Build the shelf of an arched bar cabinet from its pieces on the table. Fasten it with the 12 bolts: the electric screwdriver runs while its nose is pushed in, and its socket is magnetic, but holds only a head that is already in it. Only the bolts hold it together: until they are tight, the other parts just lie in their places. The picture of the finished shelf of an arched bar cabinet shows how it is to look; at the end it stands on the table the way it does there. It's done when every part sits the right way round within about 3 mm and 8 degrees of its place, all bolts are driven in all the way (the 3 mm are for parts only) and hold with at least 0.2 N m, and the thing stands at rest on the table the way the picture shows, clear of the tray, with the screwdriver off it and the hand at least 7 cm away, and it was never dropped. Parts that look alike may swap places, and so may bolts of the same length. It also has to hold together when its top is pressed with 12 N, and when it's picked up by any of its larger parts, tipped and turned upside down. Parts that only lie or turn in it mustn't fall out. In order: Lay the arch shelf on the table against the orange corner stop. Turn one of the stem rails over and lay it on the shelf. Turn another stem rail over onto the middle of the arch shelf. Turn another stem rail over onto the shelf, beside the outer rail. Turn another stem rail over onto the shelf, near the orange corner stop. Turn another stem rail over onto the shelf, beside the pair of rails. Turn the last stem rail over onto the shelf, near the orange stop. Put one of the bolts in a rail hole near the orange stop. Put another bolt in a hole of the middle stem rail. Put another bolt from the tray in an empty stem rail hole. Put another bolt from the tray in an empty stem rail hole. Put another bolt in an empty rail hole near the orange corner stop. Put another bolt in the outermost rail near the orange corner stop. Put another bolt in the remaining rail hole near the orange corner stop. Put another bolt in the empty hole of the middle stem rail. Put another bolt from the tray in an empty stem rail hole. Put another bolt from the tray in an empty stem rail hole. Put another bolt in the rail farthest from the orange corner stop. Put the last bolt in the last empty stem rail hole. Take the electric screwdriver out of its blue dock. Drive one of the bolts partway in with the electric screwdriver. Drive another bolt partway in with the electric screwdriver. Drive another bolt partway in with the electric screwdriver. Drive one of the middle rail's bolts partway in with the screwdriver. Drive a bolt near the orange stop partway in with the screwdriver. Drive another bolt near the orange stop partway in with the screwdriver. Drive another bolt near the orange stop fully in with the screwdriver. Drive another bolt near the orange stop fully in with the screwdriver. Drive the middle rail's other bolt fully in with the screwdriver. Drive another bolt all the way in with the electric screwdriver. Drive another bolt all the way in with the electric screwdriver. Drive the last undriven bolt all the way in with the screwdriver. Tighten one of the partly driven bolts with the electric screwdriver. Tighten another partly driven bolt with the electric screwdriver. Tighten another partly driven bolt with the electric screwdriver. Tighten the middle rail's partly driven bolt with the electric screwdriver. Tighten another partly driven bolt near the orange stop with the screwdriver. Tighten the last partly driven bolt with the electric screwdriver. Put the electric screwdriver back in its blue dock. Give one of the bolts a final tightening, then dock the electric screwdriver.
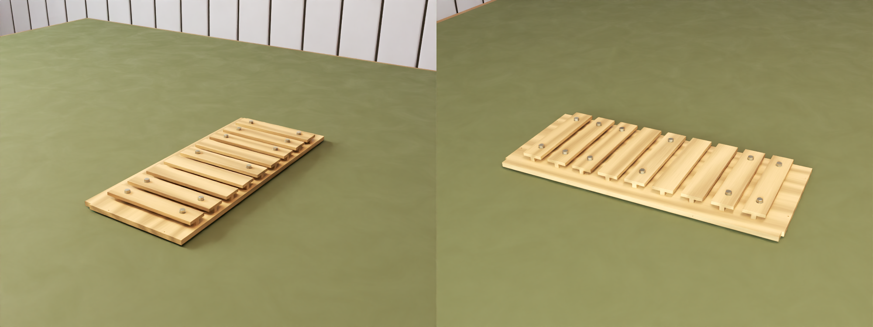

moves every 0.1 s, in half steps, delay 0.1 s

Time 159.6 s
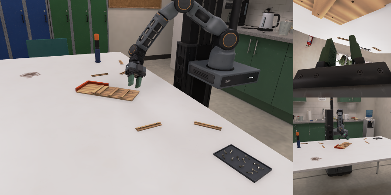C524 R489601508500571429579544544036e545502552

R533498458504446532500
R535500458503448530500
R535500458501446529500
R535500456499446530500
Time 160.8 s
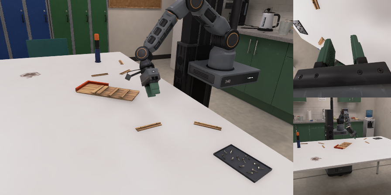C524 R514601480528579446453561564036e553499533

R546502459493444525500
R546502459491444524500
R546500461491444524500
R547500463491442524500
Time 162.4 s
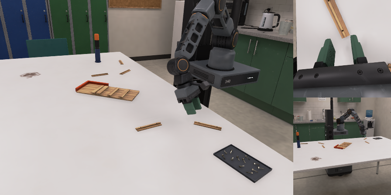C524 R555604450539590480444506417036e572501509

R521508485494472506500
R510514493497486503500
R504516499499494502500
R502510499
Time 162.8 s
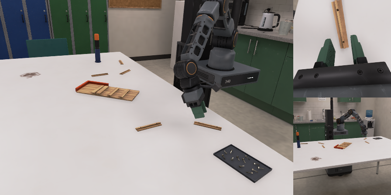C524 R559607448539591483460500408036e573503507

hold
hold
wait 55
R500502500
R500506500
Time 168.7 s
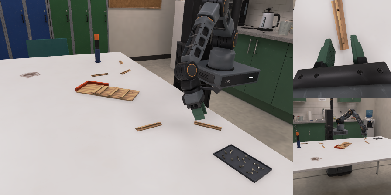C524 R559608448539591483460500408036e573503507

R500514500
R502524499
R502526499
R502522499
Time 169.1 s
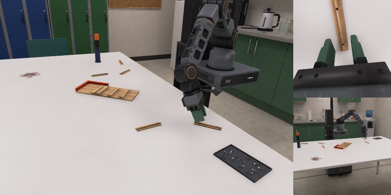C524 R559612448539591484461500408036e573505505

R500516500
R500510500
R500504500
hold
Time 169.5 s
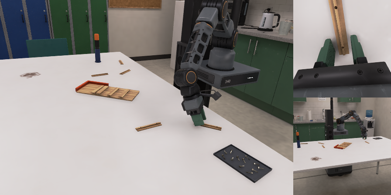C524 R560615448539591483461500408036e572507504

R500500500500500500484
hold
hold
hold
hold
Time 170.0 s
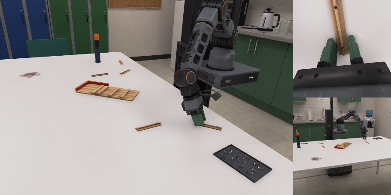C524 R560615448539591483461500408022e572507504

hold
R500500500500500500497
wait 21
R500496500
R500486500
R501478502
R500474500
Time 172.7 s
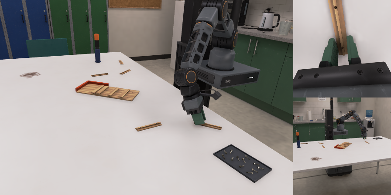C524 R560613448539591483460500408022e573505505

R501478502501502498500
R499486509503506497500
R498494520506514494500
R495494531511526488500
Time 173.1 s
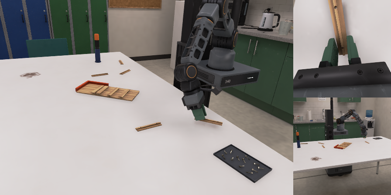C524 R559609449539590483457502410022e573503507

R494492542516538485500
R496490554522546483500
R499490557525550480500
R498488555526552477500
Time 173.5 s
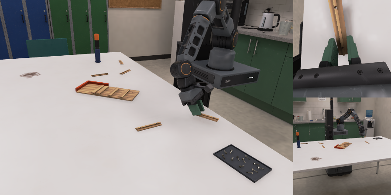C524 R558607459545588483434520428022e570499512

R499490552526552477500
R503490549526550477500
R504490547528550477500
R503488543528550477500
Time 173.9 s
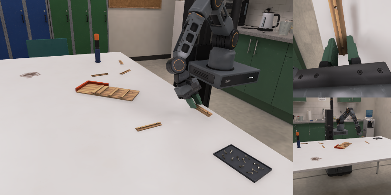C524 R559605470553583481418544464022e567495518

R504486539528550477500
R502486533528548477500
R501484529530548474500
R500482527530546474500
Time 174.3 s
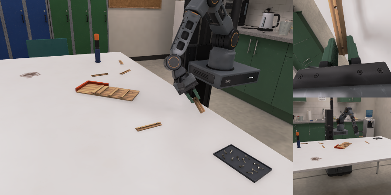C524 R559602478559577477422562507022e565493523

R497478524530546474500
R495478518531546472500
R491480513531546472500
R487480512533544471500
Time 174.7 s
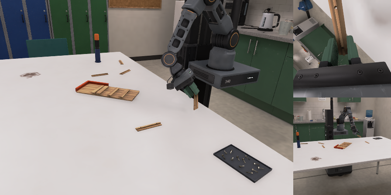C524 R558597483565570472445570547022e563492527

R485478511532544469500
R481480508532542469500
R476482505532542469500
R472482504532542469500
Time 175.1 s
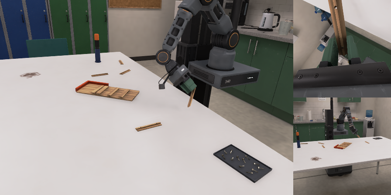C524 R554592485570562466481563576022e560493530

R466484504532540467500
R464488505533538465500
R459490504533538465500
R455492503533538465500
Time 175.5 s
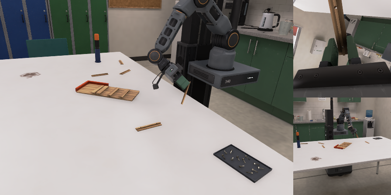C524 R547589486574554459520541589022e555496533

R453496504533536465500
R453500504531532465500
R458504505525526471500
R470514503517518480500
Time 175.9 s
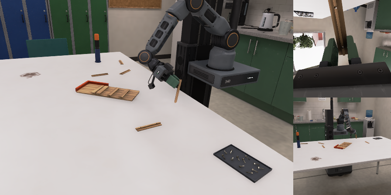C524 R536588487575545451550511586022e549503535

R480520502510512486500
R492522500
R498516501502502499500
R500508500
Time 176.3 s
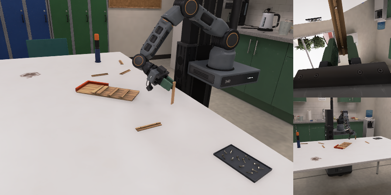C524 R533593487575542449556500583022e546507535

hold
hold
hold
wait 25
R502504499
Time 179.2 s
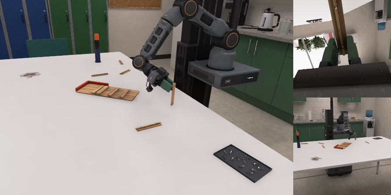C524 R533593487575542449556501583022e546507535

R501508498501500502500
R501508498
R500506500
R500506500
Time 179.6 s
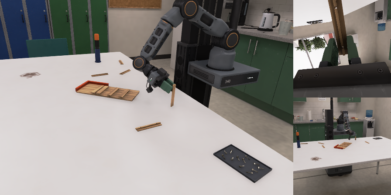C524 R533595487574543449556501583022e546508534

R500506500
hold
R500502500
R500504500
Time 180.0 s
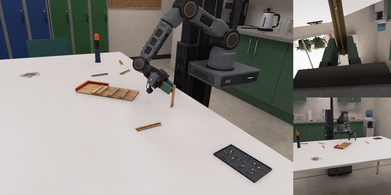C524 R533596487574543449556501583022e546509534

R500504500
R500500500
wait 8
R500500500500500500520
hold
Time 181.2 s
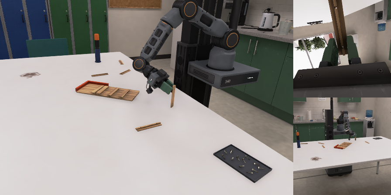C524 R533596487574543449556501583022e546509534

hold
hold
hold
hold
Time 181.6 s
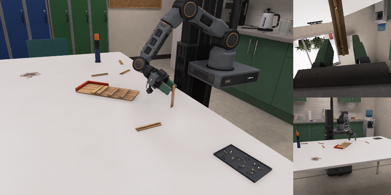C524 R533596487574543449556501583042e546509534

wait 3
R500498500503500503500
R500498500507500508500
R500494500515500521500
R500492500522502531500
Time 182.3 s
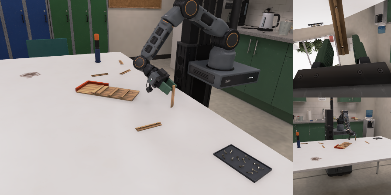C524 R533595487571551451557500582042e548505534

R502488499527502540500
R504488499533500546500
R505490496534498550500
R505492496534500550500
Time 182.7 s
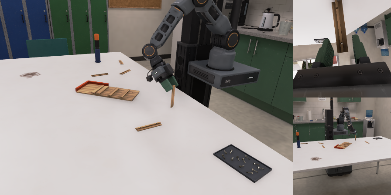C524 R534593487548581467557500582042e560491533

R505492496534500550500
R507494496537500551500
R509498495537500551500
R511500495534500550500
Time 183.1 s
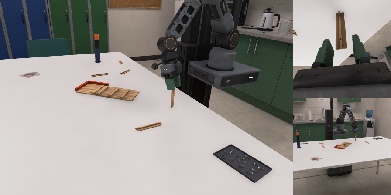C524 R535592486513599491557500582042e574483530

R509502495534500548500
R508504493536500550500
R506506494536500550500
R505508494535500552500
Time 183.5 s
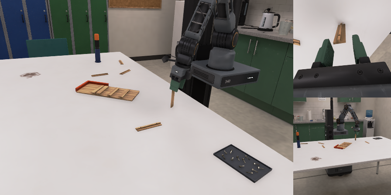C524 R537593485476596517557500582042e582483523

R503510497532500549500
R501510498528500544500
R500508500523502533500
R500504500515502521500
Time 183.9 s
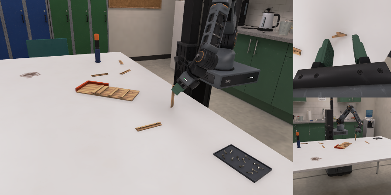C524 R538595484449578535557500582042e586488513

R500502500507500510500
hold
hold
hold
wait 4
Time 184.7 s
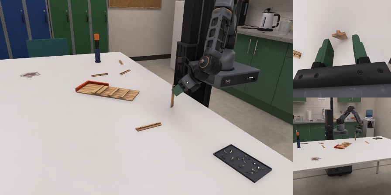C524 R538595484445575538557500582042e586490511

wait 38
R498500501
R496500501
R494500500
hold
hold
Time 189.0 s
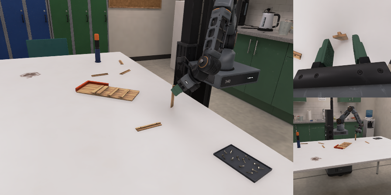C524 R537595484445575538557500582042e586490511

R500498500500500500478
hold
hold
hold
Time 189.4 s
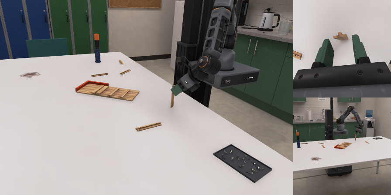C524 R537595484445575538557500582033e586490511

hold
hold
hold
hold
R500500500500500500497
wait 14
R500494500
R501484502
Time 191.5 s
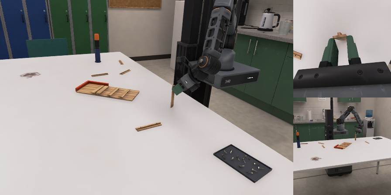C524 R537595484445575538557500582022e586490512

R501476502
R500474500
R494480502499502498500
R487486506496506495500
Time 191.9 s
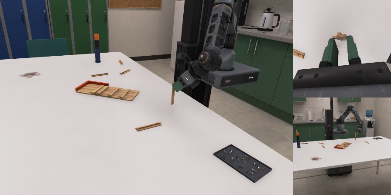C524 R537590484445575538557500582022e587487515

R473486515490514488500
R455482524483520480500
R437478532475528474500
R424480538470534470500
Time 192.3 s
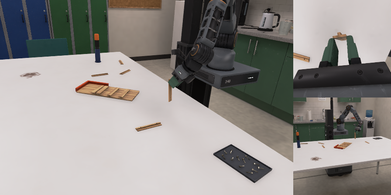C524 R529587488459584536567501575022e581484522

R419486542465536469500
R415496543463536469500
R415504543461536474500
R415510543459538477500
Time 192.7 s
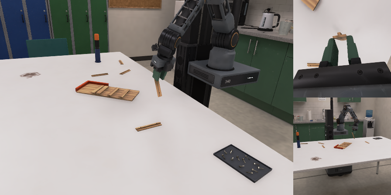C524 R511584497488598519584500554022e569485531

R415514545458538479500
R415516545457536484500
R416520547457536488500
R416522547455536491500
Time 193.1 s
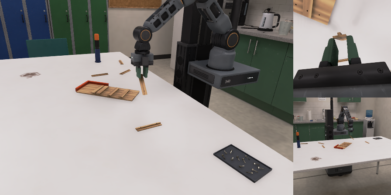C524 R492587507503599488596500528022e555493541

R416526547454536493500
R418528546455536495500
R420532547456534499500
R421534549456534501500
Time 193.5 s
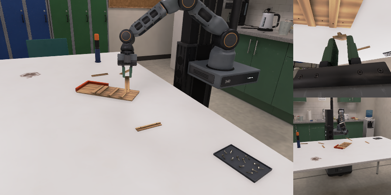C524 R474593517500589455600500501022e543504553

R427534548459532504500
R435532541463530507500
R451532532471524507500
R467534521480516504500
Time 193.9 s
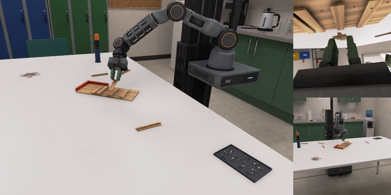C524 R458600527484572432598501478022e536518562

R482530510488510502500
R494524502
R499514498
hold
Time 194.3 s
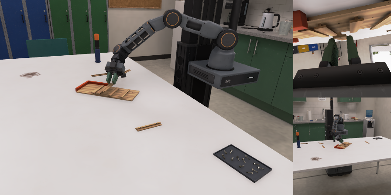C524 R455605530479566428596500472022e534523564

hold
hold
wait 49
R500502500
R501508502501502498500
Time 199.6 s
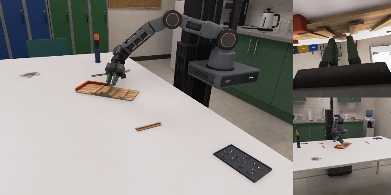C524 R455606529479567428596500472022e534523564

R499512502
R498512501501502498500
R500510500
R500506500
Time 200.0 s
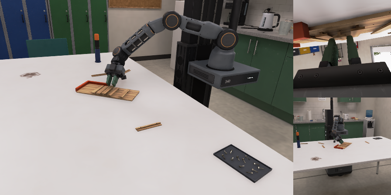C524 R454608530480568429596498471022e534525563

R500504500
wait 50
R500500500500500500505
hold
hold
hold
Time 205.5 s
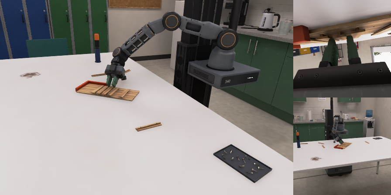C524 R454609530480568429596498471022e534525564

hold
hold
hold
hold
